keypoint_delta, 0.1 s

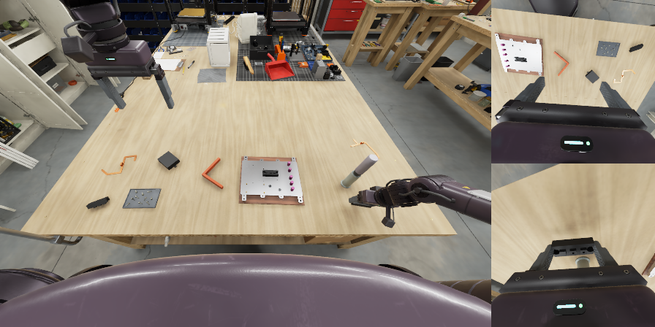R 497 669 265, 5 97 26, -98 0 18, 76. L -244 241 349, 0 100 0, -100 0 0, 110. Base. Head 0 55. Camera 727, 0 82 57, 100 0 0

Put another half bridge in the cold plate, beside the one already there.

R456493515489501504508500498 L500500501 B500500500
